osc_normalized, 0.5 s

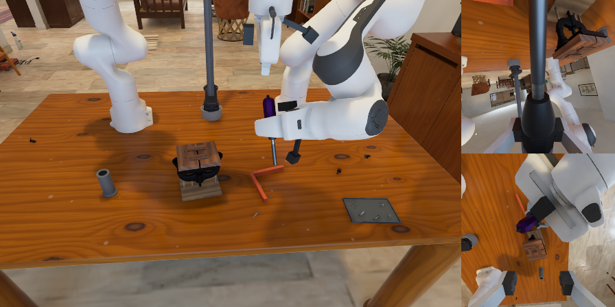R 505 128 438, 0 0 -100, 99 -12 0, 52. L 500 162 270, -68 -57 -46, 54 -81 21, 32. Camera 1118 3 669, -78 6 -63, 7 100 1

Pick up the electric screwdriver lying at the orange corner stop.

[0.005, 0.013, -0.031, 0.001, -0.001, 0.004, -0.30, 0.020, -0.131, 0.240, -0.124, 0.506, 0.077, 0.42]
